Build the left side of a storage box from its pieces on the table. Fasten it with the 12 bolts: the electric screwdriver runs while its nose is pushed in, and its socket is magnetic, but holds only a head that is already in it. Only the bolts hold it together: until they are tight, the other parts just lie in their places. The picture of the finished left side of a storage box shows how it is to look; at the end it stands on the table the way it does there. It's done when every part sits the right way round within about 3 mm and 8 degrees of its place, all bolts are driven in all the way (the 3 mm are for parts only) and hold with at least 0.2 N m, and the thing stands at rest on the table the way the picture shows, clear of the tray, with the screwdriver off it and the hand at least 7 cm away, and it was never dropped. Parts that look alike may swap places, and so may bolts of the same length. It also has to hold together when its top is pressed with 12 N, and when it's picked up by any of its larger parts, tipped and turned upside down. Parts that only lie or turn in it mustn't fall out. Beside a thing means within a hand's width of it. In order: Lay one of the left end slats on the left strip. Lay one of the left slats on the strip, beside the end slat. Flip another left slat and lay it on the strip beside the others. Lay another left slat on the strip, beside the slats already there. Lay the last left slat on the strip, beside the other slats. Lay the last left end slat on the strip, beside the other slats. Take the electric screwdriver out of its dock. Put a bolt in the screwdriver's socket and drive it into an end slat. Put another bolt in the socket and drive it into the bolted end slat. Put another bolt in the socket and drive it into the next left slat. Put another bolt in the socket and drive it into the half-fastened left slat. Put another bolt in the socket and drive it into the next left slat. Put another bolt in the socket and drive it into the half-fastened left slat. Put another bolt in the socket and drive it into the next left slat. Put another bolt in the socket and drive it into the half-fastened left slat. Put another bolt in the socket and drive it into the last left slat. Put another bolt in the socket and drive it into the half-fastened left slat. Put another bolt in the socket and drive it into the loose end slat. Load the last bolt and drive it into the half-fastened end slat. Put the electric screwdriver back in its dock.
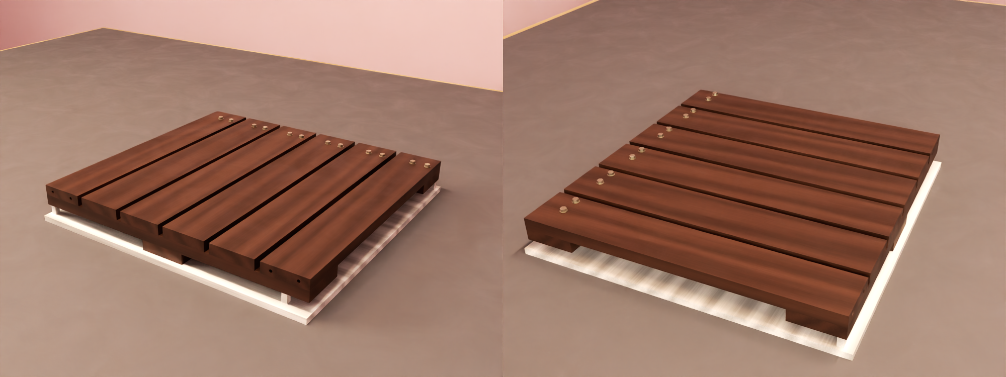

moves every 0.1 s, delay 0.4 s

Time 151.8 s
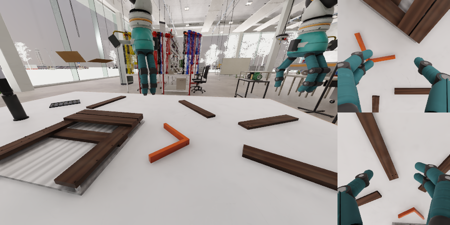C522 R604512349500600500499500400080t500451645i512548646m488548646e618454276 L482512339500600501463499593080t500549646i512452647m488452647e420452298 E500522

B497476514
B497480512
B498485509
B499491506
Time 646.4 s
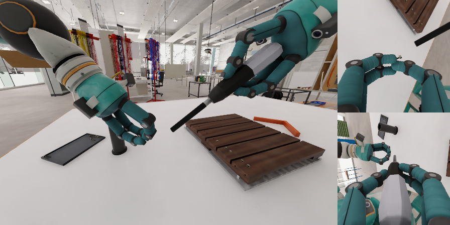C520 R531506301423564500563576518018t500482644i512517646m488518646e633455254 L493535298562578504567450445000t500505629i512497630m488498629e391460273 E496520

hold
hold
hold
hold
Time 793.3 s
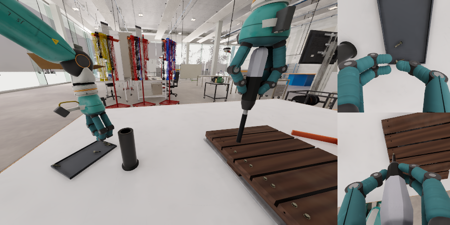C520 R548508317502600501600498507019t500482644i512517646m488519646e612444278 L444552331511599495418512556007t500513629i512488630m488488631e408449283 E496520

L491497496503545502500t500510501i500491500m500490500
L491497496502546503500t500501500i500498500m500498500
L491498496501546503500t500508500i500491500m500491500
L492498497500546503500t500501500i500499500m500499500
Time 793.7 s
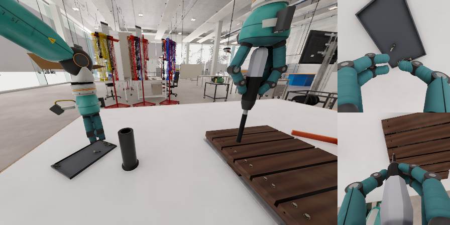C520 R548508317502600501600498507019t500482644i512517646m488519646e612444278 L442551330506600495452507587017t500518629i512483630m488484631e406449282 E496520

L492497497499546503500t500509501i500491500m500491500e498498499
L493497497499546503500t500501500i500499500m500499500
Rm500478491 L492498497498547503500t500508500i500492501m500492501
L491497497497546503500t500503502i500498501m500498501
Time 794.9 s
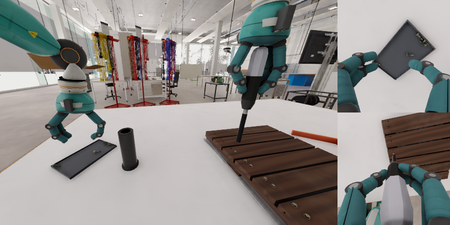C520 R549508317502600502600498507019t500482644i512517646m488519646e612444278 L431548326487599498597513521060t500537636i512460641m488461641e400449278 E496520

hold
Lt500501500
hold
hold
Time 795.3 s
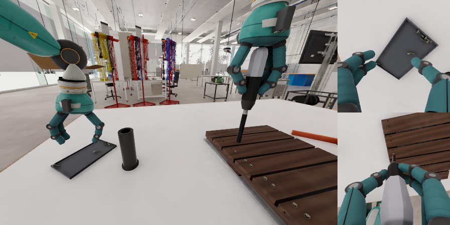C520 R549508317502600501600498507019t500482644i512517646m488519646e612444278 L431548326486599498598514515069t500543644i512457645m488457645e400449278 E496520

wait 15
L500501500
L499504500500501500500
L499508499
L500513499500501500500
L500516500
L499515500
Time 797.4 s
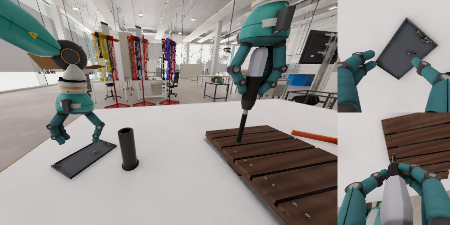C520 R549508317502600502600498507019t500482644i512517646m488519646e612444278 L431549326486599498598514516070t500544644i512457645m488457645e400449279 E496520

L499511500
L498507499
L495504499
L492501499
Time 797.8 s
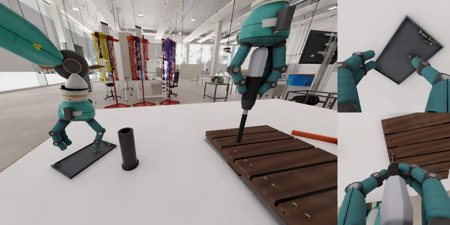C520 R549508317502600501600498507019t500482644i512517646m488519646e612444278 L431554326486599498598514514070t500544644i512457645m488457645e401452280 E496520

L490501498
L490501498
L489501498t500500501
L489501499
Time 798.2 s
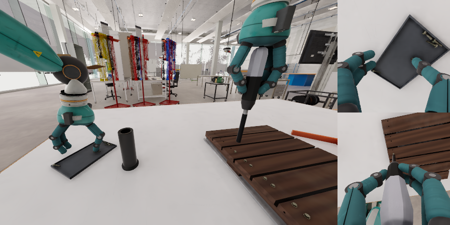C520 R549508317502600502600498507019t500482644i512517646m488519646e612444278 L429557326486599498598514514070t500544644i512457645m488457645e401454280 E496520

L490499499
L492496499
L496493499501497500500t500498499i500501500
L501491501502489500500t500494500i500505500m500504500
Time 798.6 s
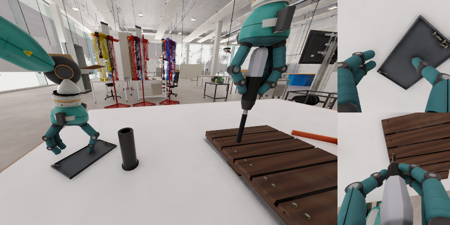C520 R549508317502600501600498507019t500482644i512517646m488519646e612444278 L425557325487599498598514514071t500545644i512457645m488457645e398454278 E496520

L505492502503478499500t500488499i500510499m500509499e503493501
L508495503504466498500t500479496i500517497m500517497
L509498503504457498500t500480495i500515497m500515497
L510498504505453498500t500480493i500515496m500516496
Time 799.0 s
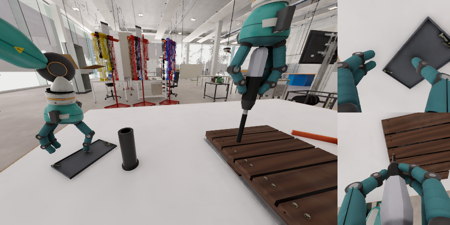C520 R548508317502600501600498507019t500482644i512517646m488519646e612444278 L423555324487599498597513518069t500543644i512457645m488457645e396453276 E496520

L510499503505452498500t500487493i500511495m500511495e506496503
L511499503504451497500
L511499504503451497500t500498497
L511500503502451497500t500495492i500513484m500513483
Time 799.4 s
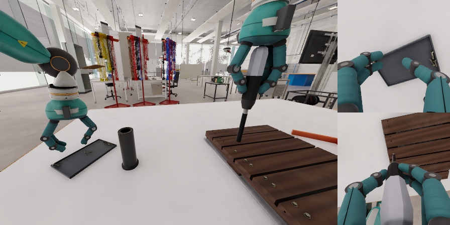C520 R548507317502600502600498507019t500482644i512517646m488519646e612444278 L426553326490599498574509566031t500522640i512474642m488473643e397451277 E496520

L510499504502451498500t500492482i500512484e508495504
L509499504501451498500t500494485i500508488m500508488
L510498504501451498500t500505504i500497505m500497505
L510499503500453498500t500506507i500497505m500497505
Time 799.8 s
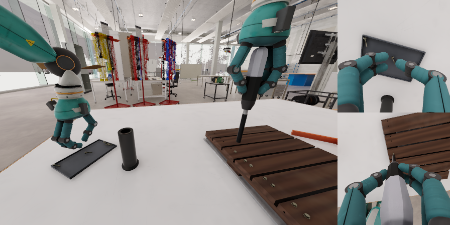C520 R549508317502600501600498507019t500482644i512517646m488519646e612444278 L431553327496600498511502599011t500512634i512483637m488483638e399450278 E496520

L509499503500458498500t500506508i500496506m500496506
L506499503500469498500
L503499502500481499500
L501501500500491499500e503497501
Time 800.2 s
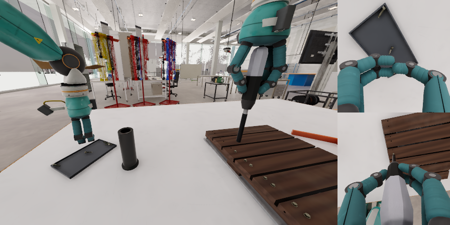C520 R548507317502600501600498507019t500482644i512517646m488519646e612444278 L435552329500600498442501581000t500508625i512492627m488492627e402448280 E496520

hold
hold
L500499500
hold
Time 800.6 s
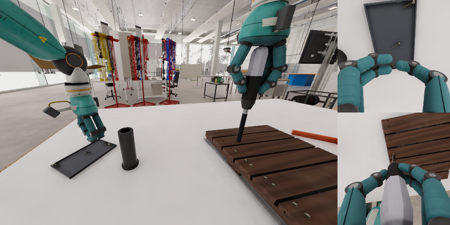C520 R548508317502600502600498507019t500482644i512517646m488519646e612444278 L438552330503600499414503552005t500512629i512489630m488489630e404447281 E496520

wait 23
L500501499
L499504498
L498508498500500501500
Rm500477490 L498512497500499502500
L498514496501499502500e497511501
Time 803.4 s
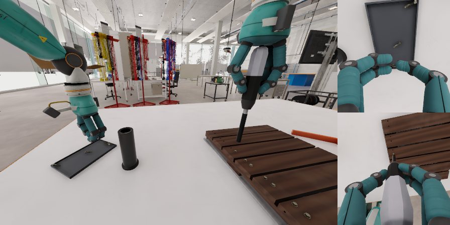C520 R548507317502600501600498507019t500482644i512517646m488519646e612444278 L438552330503600499414503551006t500512629i512489630m488489630e405447281 E496520

L498516496501499502500
L497515496
L499512497
L499509498
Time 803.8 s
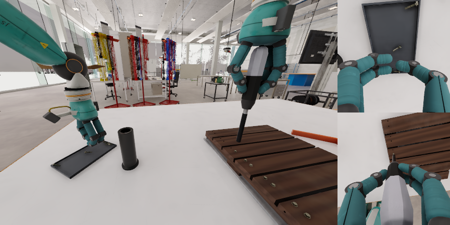C520 R549507317502600502600498507019t500482644i512517646m488519646e612444278 L437556329501600499414502551006t500512629i512489630m488489630e405448282 E496520

L499507500
L500505500
L500503500
hold
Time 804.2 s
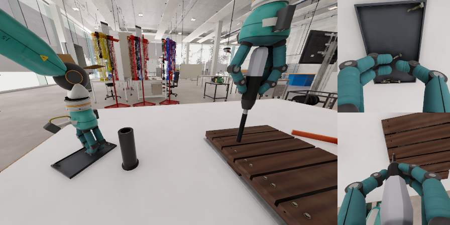C520 R549508317502600501600498507019t500482644i512517646m488519646e612444278 L436561327500600500413500550006t500512629i512489630m488489630e405452282 E496520

hold
hold
hold
Li500499501
Lt500501501m500499501
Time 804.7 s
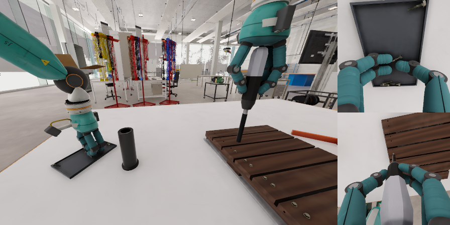C520 R549508317502600502600498507019t500482644i512517646m488519646e612444278 L436563328500600500413500550005t500512629i512489630m488489630e405454282 E496520

hold
Lt500498501i500502501m500502501
Lt500495501i500504501m500504501
Li500505500m500505500
Lt500496500i500505500m500505500
Lt500498498i500502499m500502499
Lt500494496i500505497m500505497
Lt500490493i500508495m500508495
L500499500t500492495i500507497m500507497
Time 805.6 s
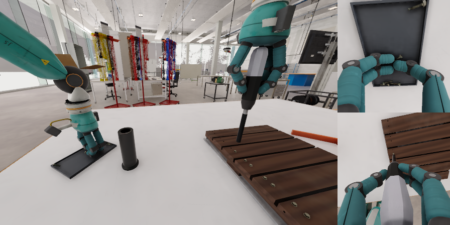C520 R548508317502600501600498507019t500482644i512517646m488519646e612444278 L436563328500600500413500550000t500507629i512493630m488493630e405454282 E496520

L500497500t500495497i500505498m500503499
L500493500t500498498i500503499m500501500
L501489500t500496498i500504499m500502499
L501487500
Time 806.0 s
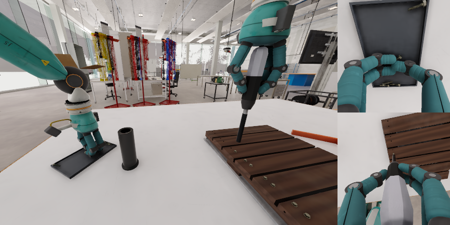C520 R548508317502600501600498507019t500482644i512517646m488519646e612444278 L436563327500600500413500550000t500505628i512496629m488497628e405454282 E496520

L500488500t500495497i500504498m500503498
L499490501
L499493500i500505497m500504498
Lt500494496
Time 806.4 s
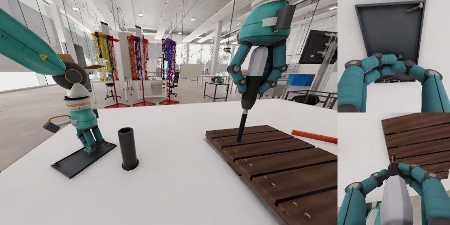C520 R549507317502600502600498507019t500482644i512517646m488519646e612444278 L436560327500600500413500550000t500505628i512496630m488497629e405452282 E496520

hold
hold
Lm500504498
Lt500493496i500506497
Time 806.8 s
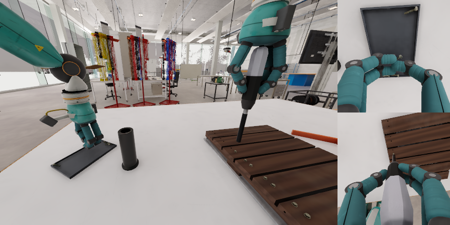C520 R549507317502600502600498507019t500482644i512517646m488519646e612444278 L436556328500600500413500550000t500505629i512496630m488497629e404449281 E496520

Lm500505497
Lm500504498
Lt500495496i500505497
Lm500503498
hold
hold
Lt500494496m500504498
hold
hold
hold
Lt500495496m500503498
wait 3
L500498500
L501493498
L503488496501502500500
L504483494501505499500
L506481492500512497500
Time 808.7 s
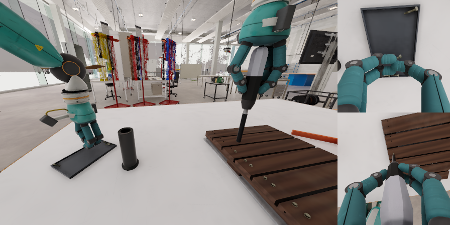C520 R548508317502600501600498507019t500482644i512517646m488519646e612444278 L436556328500600500413500550000t500504629i512496630m488498630e404449281 E496520

L508481489501523495500
L508486486502532494500
L510490485504540492500
R498499499 L510493485506545491500
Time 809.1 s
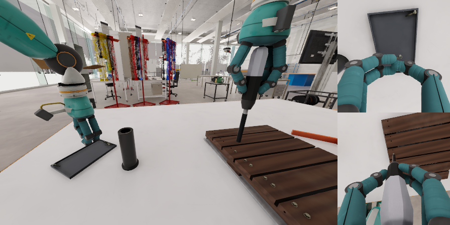C520 R548508317502600501600498507019t500482644i512517646m488519646e612444278 L438550326501600501417501555000t500504629i512496630m488498630e402446279 E496520

R494499498500499503500 L510494485508547490500
R486498496500499507500 L510493484510547490500
R478497492499498511500 L509493484511546491500e482506484
R471496489499498515500 L509494485513546491500
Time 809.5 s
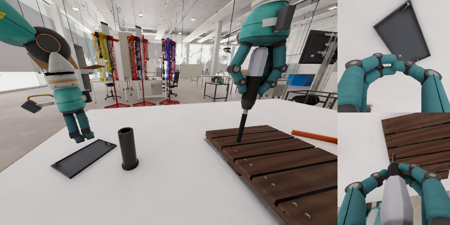C520 R548508317502600501600498507019t500482644i512517646m488519646e612444278 L442544320512599502455504589000t500504629i512496630m488498630e395444273 E496520

R465496488499497519500 L510495486515546491500
R461497487499497521500 L510495485517545491500
R460496487500497521500 L510494485519544491500e485508484
R461496487500497521500e504508499 L509494485520543491500
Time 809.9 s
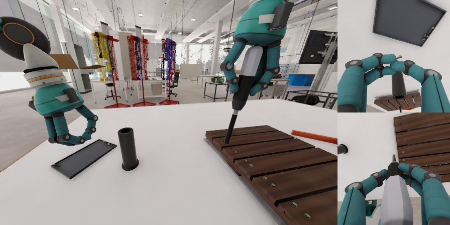C520 R541507314489599501599511509019t500482644i512517646m488519646e613444278 L447541313528596503523490597000t500504629i512496630m488498630e386447266 E496520

R461496486500497522500 L510494485522543491500
R461494487501498522500 L510493486524542491500
R461497487500498521500 L510495485525541492500
R463497489500498519500 L509494486525538492500
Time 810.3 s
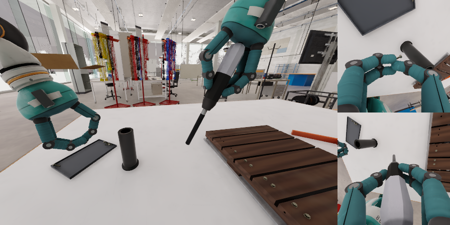C520 R523506308460592499591540514019t500482644i512517646m488519646e614448278 L451539307542590504574463557000t500504629i512496630m488498630e379451259 E496520

R467501490501498515500 L508495487524534493500
R474504493501499511500e492510509 L507496490520526494500
R481505495500499507500 L505496493514518496500e497502495
R488505497 L503498496508510498500
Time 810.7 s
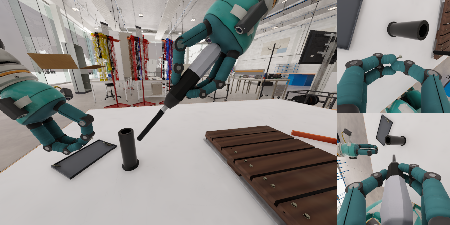C520 R506504303434575497574565517018t500482644i512517646m488519646e615454279 L456536301556583505583445489000t500504629i512496630m488498630e374456253 E496520

R493503499 L501498499504504499500
R497503500
L500500500
hold
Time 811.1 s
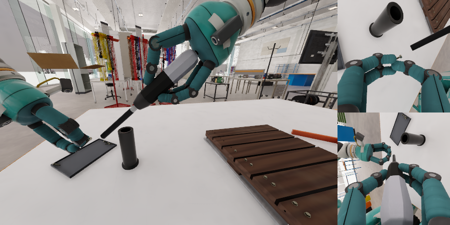C520 R495505300424565497563575518018t500482644i512517646m488519646e612458283 L459533297564577505567448448000t500504629i512496630m488498630e371458249 E496520

R500499500
hold
hold
hold
hold
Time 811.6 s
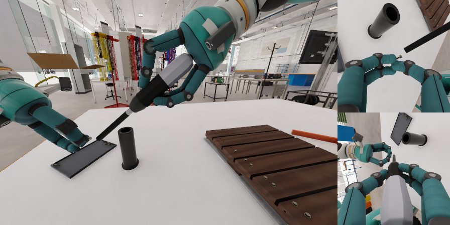C520 R494506300424565497563575518018t500482644i512517646m488519646e610459284 L459534296564577505566448446000t500504629i512496630m488498630e371458248 E496520

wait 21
R499498500
R497497500
R495497499
R495497499
R495498500
R496499500
L500499500
R498500499
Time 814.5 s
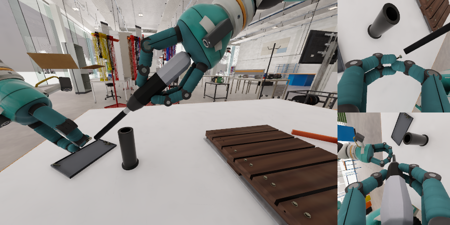C520 R492506300424565497563575518018t500482644i512517646m488519646e609459285 L459534296564577505566448446000t500504629i512496630m488498630e371458248 E496520

R498501499
R499501500499502500500
R499501500496504500500
R499501500492507500500
